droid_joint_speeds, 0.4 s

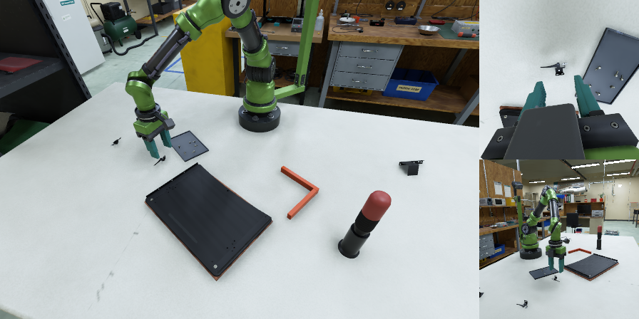R joints 50 35 -42 107 15 58 23, 49 -408 57, 0 0 -100, -57 82 0, 50. Camera 678 -441 542, -65 33 -69, 47 88 -2

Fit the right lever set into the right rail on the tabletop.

[0.06, 0.09, 0.05, 0.00, 0.10, -0.07, -0.02, 0.47]
